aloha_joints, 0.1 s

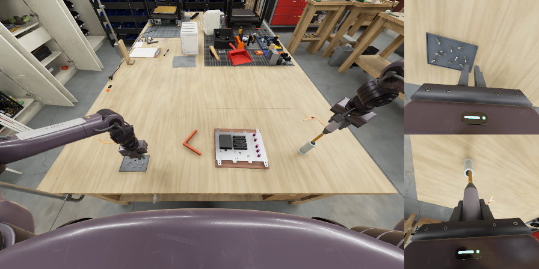R joints 98 76 -100 76 -77 -15 147, 509 -600 260, 20 -30 -93, 85 52 1, 36. L joints 74 61 -100 97 -67 -11 -46, 434 315 77, 0 0 -100, 17 -99 0, 12. Torso joints 784. Base. Head 0 55. Camera 128 -2 724, 57 0 -82, 0 -100 0
[1.290, 1.068, -1.749, 1.701, -1.162, -0.185, -0.797, 0.11, 1.717, 1.323, -1.737, 1.324, -1.350, -0.269, 2.574, 0.33, 0.784, 0.000, 0.000, 0.000, -0.002, 0.959]

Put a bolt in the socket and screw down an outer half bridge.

[1.220, 1.085, -1.741, 1.668, -1.099, -0.207, -0.627, 0.07, 1.719, 1.333, -1.703, 1.417, -1.380, -0.227, 2.599, 0.00, 0.787, 0.000, 0.000, 0.001, -0.001, 0.959]
